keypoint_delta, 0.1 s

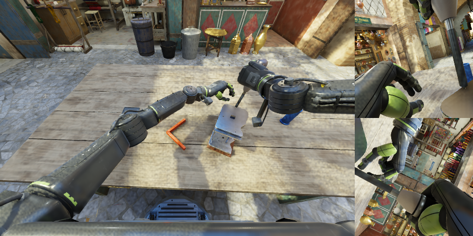R 293 269 431, 63 30 72, -76 2 65, 0, tips 15 42 123, 21 49 125, 6 44 123, -12 47 121, -27 48 108. L 260 416 489, 75 66 6, -55 66 -51, 13, tips 15 -33 125, 24 -60 126, 6 -61 125, -10 -41 66, -21 -39 59. Base. Head 0 50. Camera 560, 0 77 64, 100 0 0

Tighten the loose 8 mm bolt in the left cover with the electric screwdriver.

R489500511522500475525502478t504523490i497478488m499497498l500500500 L499500500503497503498503498t500500500i500500500m500501501r500500500l500500499 B500500500
